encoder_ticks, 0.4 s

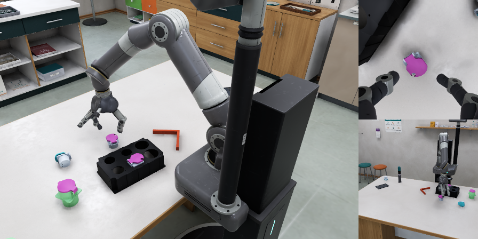R joints -10 32 4 99 -22 56 -28, 613 116 106, 3 -5 -100, 85 52 0, 74, tips 0 -50 176, 30 125 157, 0 48 178, -30 125 157. Torso joints 679. Base. Camera -377 686 915, 57 -59 -57, -71 -70 1
1935,2412,2099,3180,1794,2682,1733,74,0,-50,176,30,125,157,0,48,178,-30,125,157,679,0,0,2048

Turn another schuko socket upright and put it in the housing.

1975,2419,2125,3168,1818,2700,1656,75,0,-51,176,30,125,156,0,48,177,-30,125,157,679,0,0,2048
